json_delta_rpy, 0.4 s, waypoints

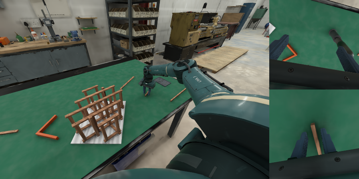R 542 -498 26, 0 1 -100, 91 41 0, 30. L 401 289 273, 1 0 -100, 0 100 0, 110. Base. Head -36 38. Camera 99 -51 548, 64 -47 -62, -59 -81 0

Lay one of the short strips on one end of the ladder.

{"right": {"position": {"x": 0.7, "y": 0.3, "z": -11.5}, "rotation": {"roll": -0.1, "pitch": -0.1, "yaw": 0.0}}, "left": {"position": {"x": 0.1, "y": 0.1, "z": -0.1}, "rotation": {"roll": -0.1, "pitch": 0.0, "yaw": 0.0}}, "base": {"forward": 0.1, "left": 0.0, "turn_left": 0.0}}
